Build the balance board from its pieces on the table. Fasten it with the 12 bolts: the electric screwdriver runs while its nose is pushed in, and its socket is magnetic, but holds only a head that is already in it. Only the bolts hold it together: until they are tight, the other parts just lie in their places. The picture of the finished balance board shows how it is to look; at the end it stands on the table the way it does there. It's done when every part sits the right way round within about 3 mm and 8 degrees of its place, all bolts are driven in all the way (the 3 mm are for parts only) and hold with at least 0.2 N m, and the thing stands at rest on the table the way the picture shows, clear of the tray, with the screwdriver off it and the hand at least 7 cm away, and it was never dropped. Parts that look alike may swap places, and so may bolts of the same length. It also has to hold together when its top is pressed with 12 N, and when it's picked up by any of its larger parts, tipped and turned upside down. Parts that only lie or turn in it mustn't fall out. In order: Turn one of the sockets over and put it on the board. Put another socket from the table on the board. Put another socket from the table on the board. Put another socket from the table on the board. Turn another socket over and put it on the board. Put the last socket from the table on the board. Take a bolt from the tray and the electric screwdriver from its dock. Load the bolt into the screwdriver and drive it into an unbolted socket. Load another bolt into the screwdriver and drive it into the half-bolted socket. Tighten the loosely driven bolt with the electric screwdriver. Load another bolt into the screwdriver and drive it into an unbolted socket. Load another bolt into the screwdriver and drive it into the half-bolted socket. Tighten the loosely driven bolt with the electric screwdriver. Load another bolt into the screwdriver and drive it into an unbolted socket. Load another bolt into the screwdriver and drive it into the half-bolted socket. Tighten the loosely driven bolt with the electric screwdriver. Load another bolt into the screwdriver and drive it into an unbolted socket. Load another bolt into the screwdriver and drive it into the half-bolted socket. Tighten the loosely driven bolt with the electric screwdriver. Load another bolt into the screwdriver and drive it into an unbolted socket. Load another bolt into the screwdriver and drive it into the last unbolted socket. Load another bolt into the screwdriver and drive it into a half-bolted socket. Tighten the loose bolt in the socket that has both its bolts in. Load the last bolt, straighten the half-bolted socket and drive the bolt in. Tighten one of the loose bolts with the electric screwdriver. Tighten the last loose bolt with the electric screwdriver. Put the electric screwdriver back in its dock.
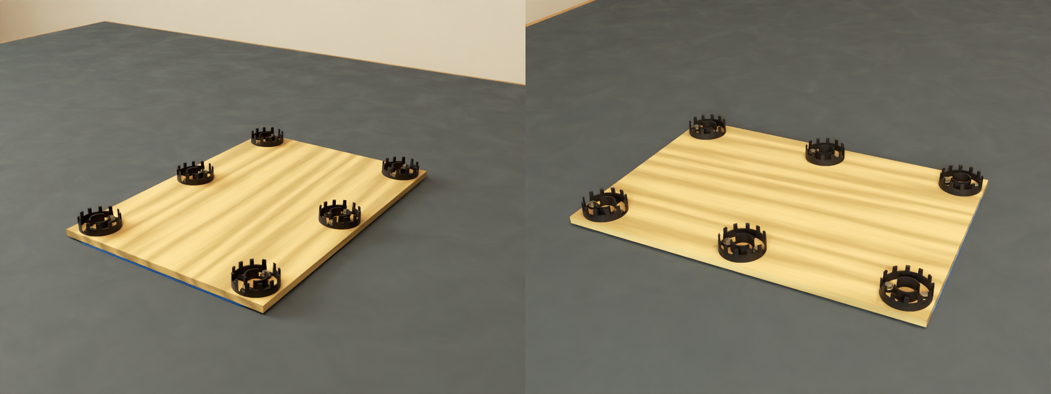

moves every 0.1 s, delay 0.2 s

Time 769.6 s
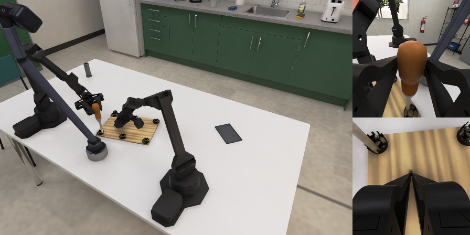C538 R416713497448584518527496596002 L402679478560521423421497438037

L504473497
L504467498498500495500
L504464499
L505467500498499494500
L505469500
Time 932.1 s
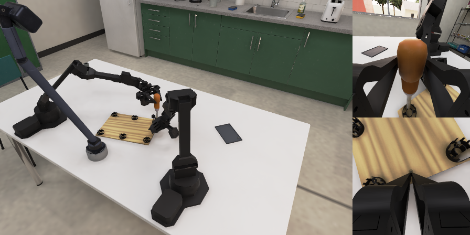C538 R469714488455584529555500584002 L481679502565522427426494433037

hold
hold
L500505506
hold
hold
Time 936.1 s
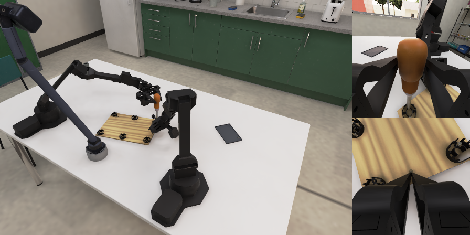C538 R469714488455584529555500584002 L481679502565522427426494433037

hold
hold
hold
hold
hold
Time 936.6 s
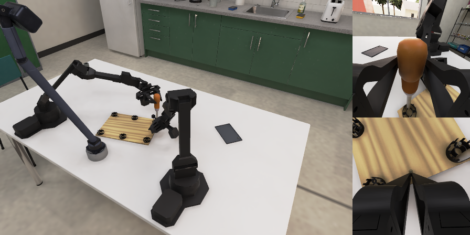C538 R469714488455584529555500584002 L481679502565522427426494433037

hold
hold
hold
hold
hold
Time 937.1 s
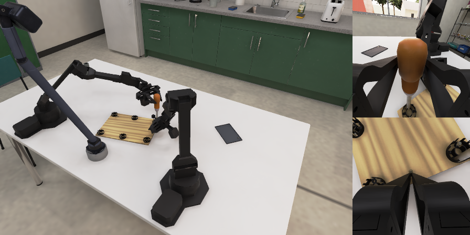C538 R469714488455584529555500584002 L481679502565522427426494433037

hold
hold
hold
hold
hold
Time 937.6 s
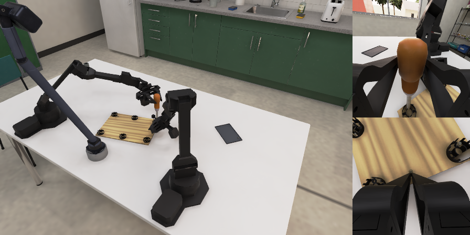C538 R469714488455584529555500584002 L481679502565522427426495433037

hold
hold
hold
hold
hold
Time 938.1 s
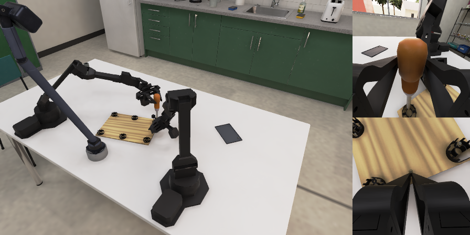C538 R469714488455584529555500584002 L481679502565522427426494433037

hold
hold
hold
hold
hold
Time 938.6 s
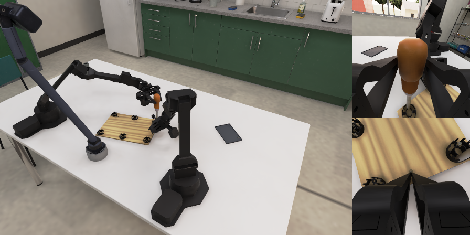C538 R469714488455584529555500584002 L481679502565522427426494433037

hold
hold
hold
hold
hold
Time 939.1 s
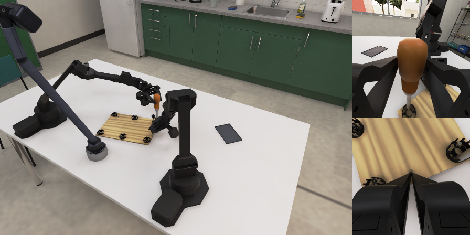C538 R469714488454584529555500584002 L481679502565522427426494433037

hold
hold
hold
hold
hold
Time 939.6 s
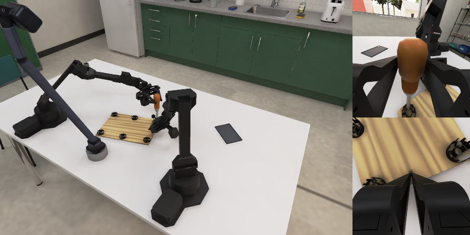C538 R469714488454584529555500584002 L481679502565522427426494433037

hold
hold
hold
hold
hold
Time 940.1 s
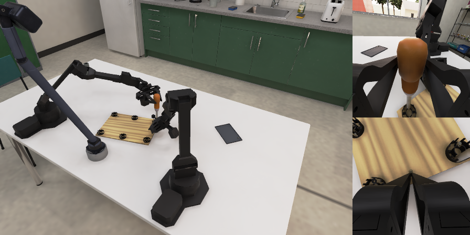C538 R469714488454584529555500584002 L481680502565522427426494433037

hold
hold
hold
hold
hold
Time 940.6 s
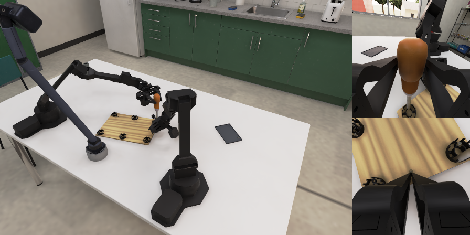C538 R469714488454584529555500584002 L481679502565522427426494433037

L500499507502499499500
L501480507502499496500
L502465506501499494500
L502458505501499493500
L502455505500499493500
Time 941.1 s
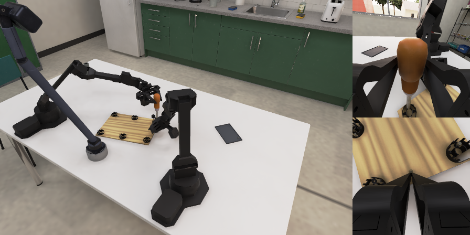C538 R469714488454584529555500584002 L481679502565522427426494433037

L502451504500499492500
L502447504
L501443503499499491500
L501439502
L500436501
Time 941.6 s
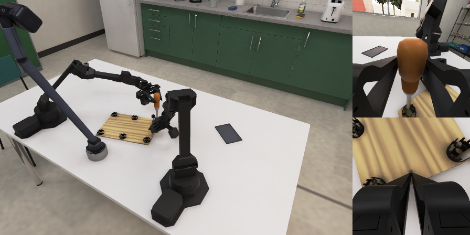C538 R469714488454584529555500584002 L481678502565523427426494433037

L500436501
L499439500
L499444500
hold
hold
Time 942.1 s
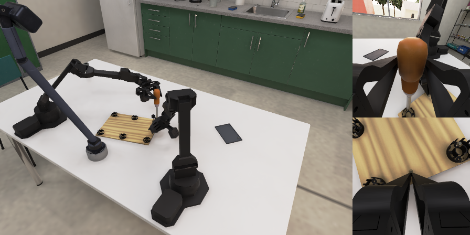C538 R469714488454584529555501584002 L481671502565522428427495432037

hold
hold
hold
hold
hold
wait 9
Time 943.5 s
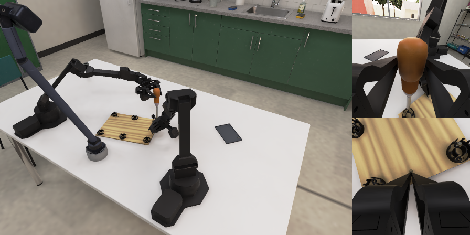C538 R469714488454584529555500584002 L481670502565522428427495432037

hold
hold
hold
hold
hold
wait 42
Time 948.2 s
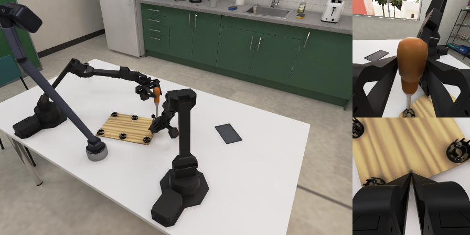C538 R469714488454584529555500584002 L481669502566521428427495432037

hold
hold
hold
hold
hold
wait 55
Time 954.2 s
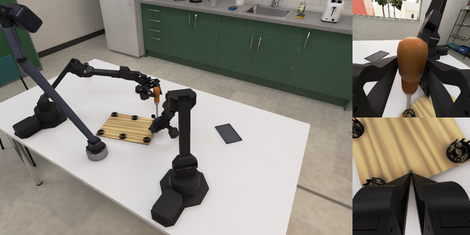C538 R469714488454584529555500584002 L481669502566521428427496432037

hold
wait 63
R500498500 L498460500499500493500
R501491503502500500500 L497453500499500492500
R502483505503501501500 L493447501499501492500
R500475507503501503500 L486442501499503493500
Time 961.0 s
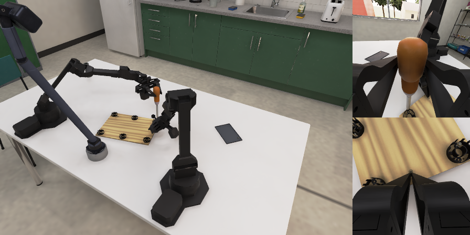C538 R469714488455584529555500584002 L481668502566521428427496432037

R496467509504500506500 L477436501499506493500
R488463511505497508500 L468432501499509494500
R478463514506495511500 L459431501499512494500
R468467516507493515500 L451429500499514494500
R459470519507492519500 L443427500499516494500
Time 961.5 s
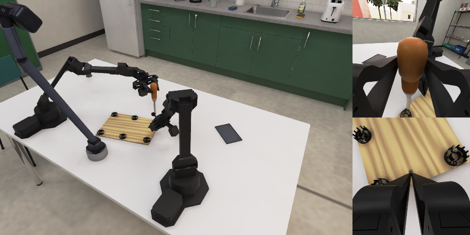C538 R468708489450582529553503585002 L476660502560520423422496438037

R453472521508492521500 L438429501499517495500
R451471524509493522500 L435432502500517496500
R453468527512495523500 L433438502501517496500
R456465529514496523500 L434444503501516496500
R459463530515498523500 L439452503501515496500
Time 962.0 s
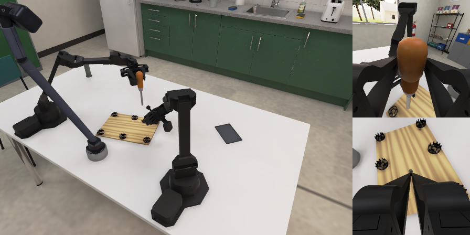C538 R453699495430565529543506590002 L456643502542520411410495457037

R461462531516500522500 L446461504502513496500
R464461531516502520500 L456472505502510496500
R466463531515503518500 L467484506501507497500
R469467530513503515500 L480498506500504498500
R472473527511503511500 L489505506
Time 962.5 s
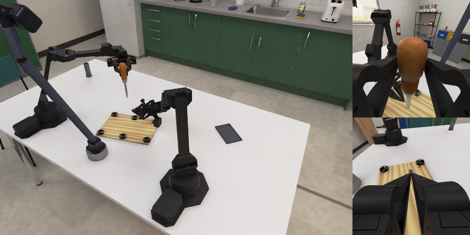C538 R440690504416541536540500592002 L438635503525521406404495473037

R474479522508502508500 L493503504500501498500
R477483517 L495498503
R482486512
R487488508502500503500
L498491501499500497500
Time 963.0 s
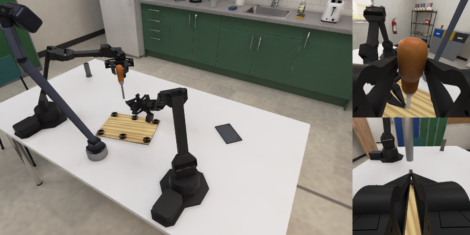C538 R430683514413525543544495590002 L434640505521522405403493477037

hold
R495489503502500502500
hold
R495489502
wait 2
L498490501
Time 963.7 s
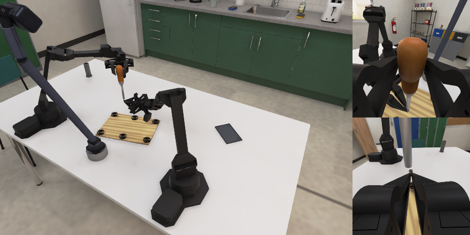C538 R429683515413524544544496590002 L434640505521522405403493477037

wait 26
L497491502
L497492503
L496493503
L496493504
L496493503
L497493502
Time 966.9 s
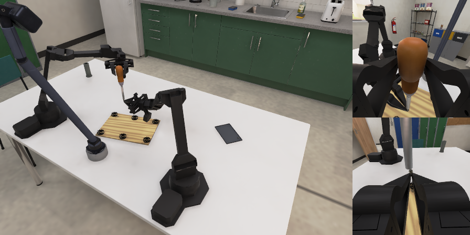C538 R429683515413524544544496590002 L433641506521522405403493477037

L497493501
hold
hold
L498491500
hold
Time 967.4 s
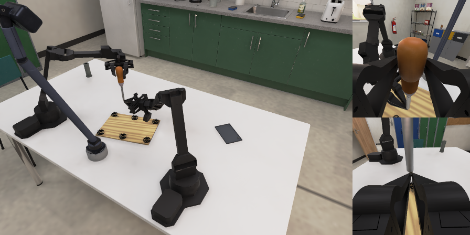C538 R429683515413524544544496590002 L433643506521522405403493477037

L498491500
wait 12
L498491501
L499492502
L499493503
L500493503
L500494504
hold
hold
hold
hold
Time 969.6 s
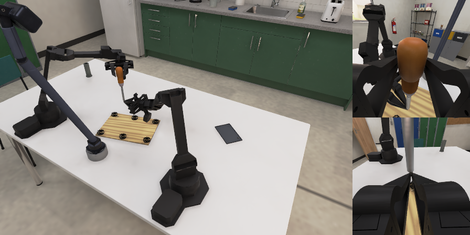C538 R428684515414525544544496590002 L433643507521522405403494477037

hold
hold
hold
hold
hold
hold
hold
hold
hold
hold
L499494504
hold
L499494505
hold
L499494505
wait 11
L500494504
L498492501
L497490497
L496488494
L495486492
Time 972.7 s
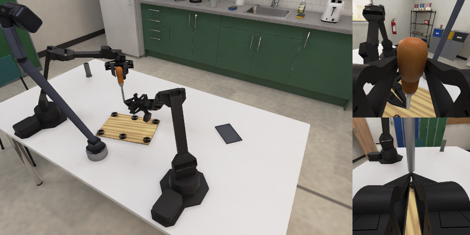C538 R428684515414525544544496590002 L432643507521522405403494478037

L494484490
L494483490
L494482490
L494482491
hold
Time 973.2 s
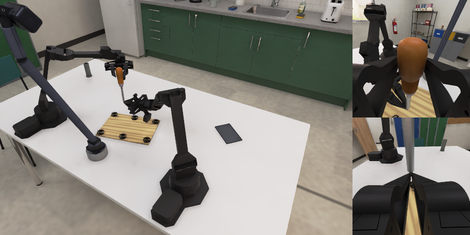C538 R428684515413525543544496590002 L433644507522522405403493476037

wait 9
L495484493500499496500
L496485495500496496500
L498486498500490496500
L499487500500485495500
L500487500500482495500
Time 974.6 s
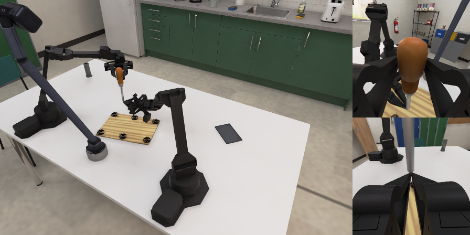C538 R428684514413525543543496590002 L433644506524522406404492473037

L500487498501480495500
L500487498501479495500
L499487499501478495500
L499488499501478494500
L499488500500478494500
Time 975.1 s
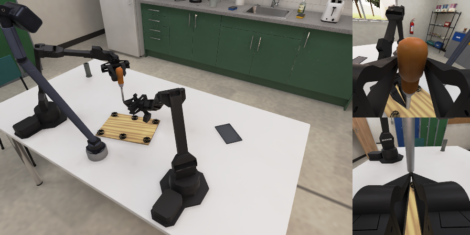C538 R428685515413525543543496590002 L434644507548523415414494450037

L499488500500478495500
L499488500500478495500
L498488499501478495500
L498488499501479495500
L498487500500478495500
